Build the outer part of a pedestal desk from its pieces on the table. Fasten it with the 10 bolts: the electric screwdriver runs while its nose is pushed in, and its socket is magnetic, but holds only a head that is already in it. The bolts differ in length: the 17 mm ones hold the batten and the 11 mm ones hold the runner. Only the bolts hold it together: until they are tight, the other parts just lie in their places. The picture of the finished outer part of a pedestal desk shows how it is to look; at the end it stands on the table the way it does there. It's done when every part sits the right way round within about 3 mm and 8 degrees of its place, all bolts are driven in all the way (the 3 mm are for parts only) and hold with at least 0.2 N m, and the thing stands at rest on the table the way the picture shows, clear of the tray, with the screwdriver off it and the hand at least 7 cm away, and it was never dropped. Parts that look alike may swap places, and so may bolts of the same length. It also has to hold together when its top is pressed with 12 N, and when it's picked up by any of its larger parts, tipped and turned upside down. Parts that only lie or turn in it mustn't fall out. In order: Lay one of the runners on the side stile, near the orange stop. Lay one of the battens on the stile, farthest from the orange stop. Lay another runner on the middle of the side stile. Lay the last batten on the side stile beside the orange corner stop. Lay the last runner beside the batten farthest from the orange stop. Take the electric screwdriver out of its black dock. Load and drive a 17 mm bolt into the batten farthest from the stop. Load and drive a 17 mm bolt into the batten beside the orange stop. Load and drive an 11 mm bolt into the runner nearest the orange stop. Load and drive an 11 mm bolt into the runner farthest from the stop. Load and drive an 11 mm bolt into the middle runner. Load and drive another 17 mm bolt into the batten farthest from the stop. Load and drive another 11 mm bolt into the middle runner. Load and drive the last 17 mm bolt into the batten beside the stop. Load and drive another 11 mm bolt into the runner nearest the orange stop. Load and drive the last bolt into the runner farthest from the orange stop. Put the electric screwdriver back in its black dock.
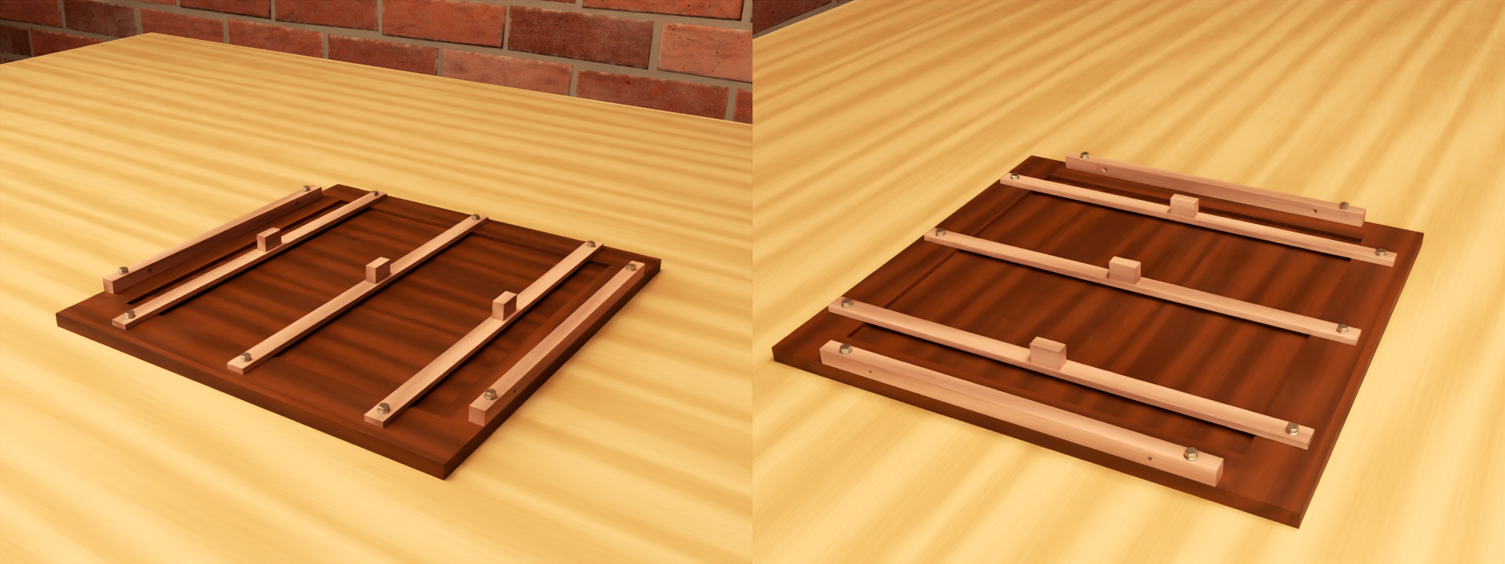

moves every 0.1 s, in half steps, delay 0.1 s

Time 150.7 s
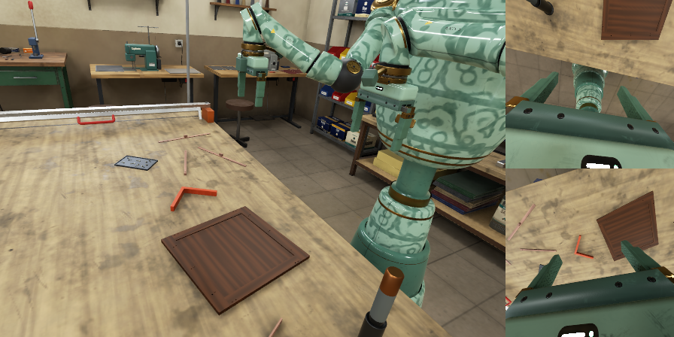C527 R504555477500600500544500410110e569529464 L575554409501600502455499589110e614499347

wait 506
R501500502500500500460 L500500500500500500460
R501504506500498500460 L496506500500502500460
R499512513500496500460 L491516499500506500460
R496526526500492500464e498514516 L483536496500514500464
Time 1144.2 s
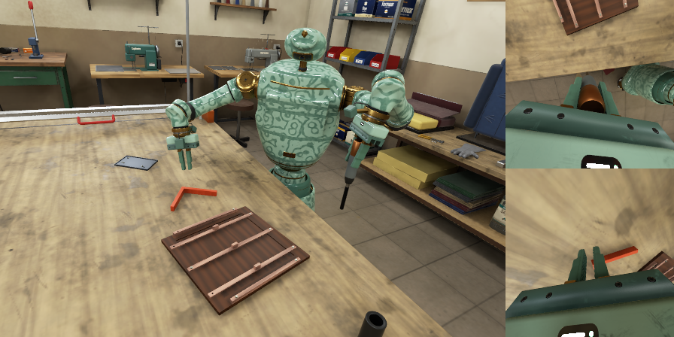C527 R447634509516596479597481486014e433601589 L579584441479598499488499599029e630563494

R418500533515566494500
R419498534515566494500
R422496535516564496500
R423496533514566496500
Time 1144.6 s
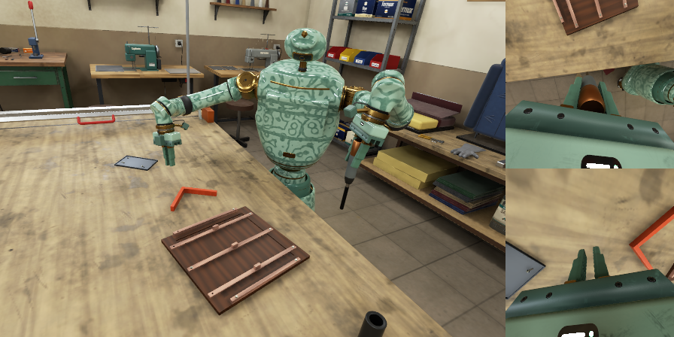C527 R429634516512598484576480438014e429595595 L579584441479598499489499599029e630563494

R423502533514566496500
R422504531513566499500
R421504529513566499500
R420502532511566500500
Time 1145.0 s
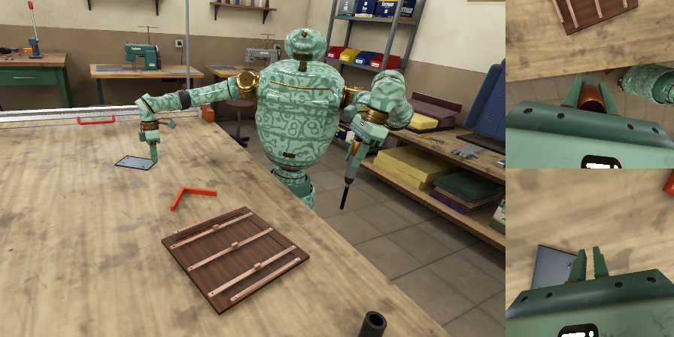C527 R412635523508599489536487408014e428589597 L579584441479598499488499599029e630563494

R421502534512566502500
R421502534510566502500
R422504531510566502500
R427506529509560505500
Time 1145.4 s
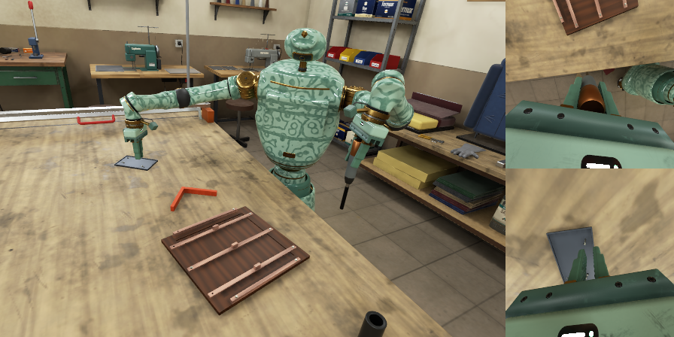C527 R395635530504600495486495401014e427587595 L579584441479598499488499599029e630563494

R437508527507552506500
R450514521504540505500
R461520515503530503500
R477522508503516503500
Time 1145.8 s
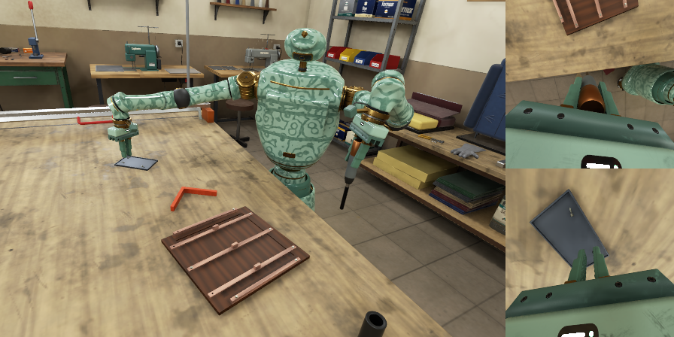C527 R381637535501600499448500415014e428586590 L579584441479598499488499599029e630563494

R492518501
R499510498
hold
hold
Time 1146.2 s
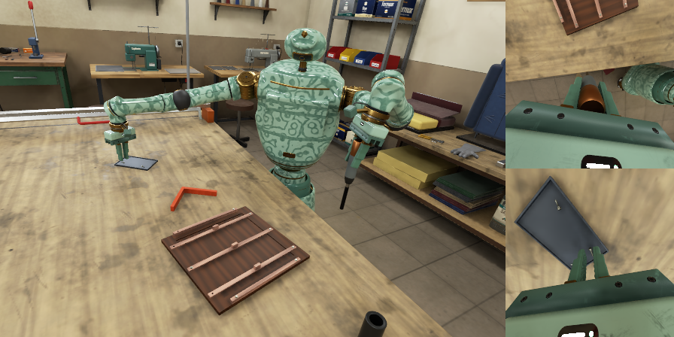C527 R378641536500600500442501419014e429587586 L579584441479598499489499599029e630563494

hold
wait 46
R501500502
R501502502
R499506503498500501500
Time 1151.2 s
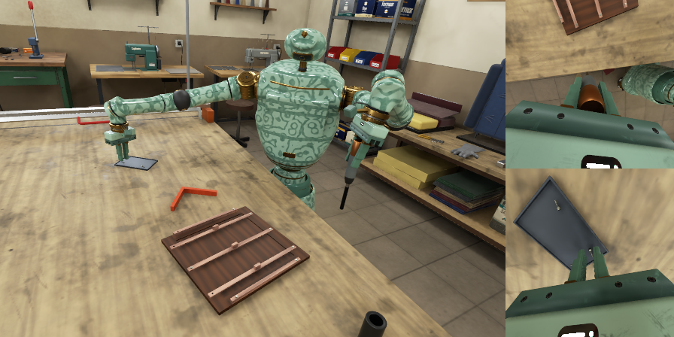C527 R378642536500600500442500419014e429587587 L579584441479598499489499599029e630563494

R499508503
R499508503500498500500
R499508503
R499508503
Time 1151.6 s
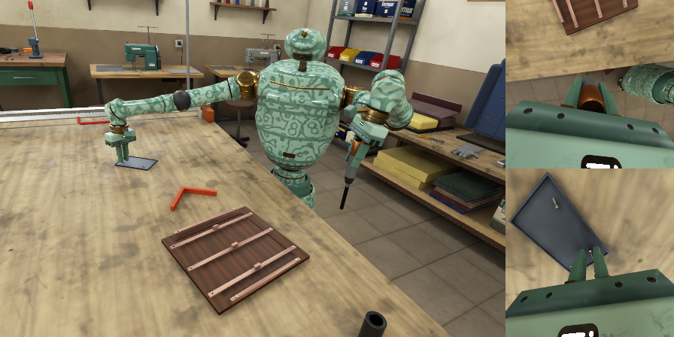C527 R378644536500600500443500418014e429588587 L579584441479598499488499599029e630563494

R498508501
R499508498
R500506500
R501504502
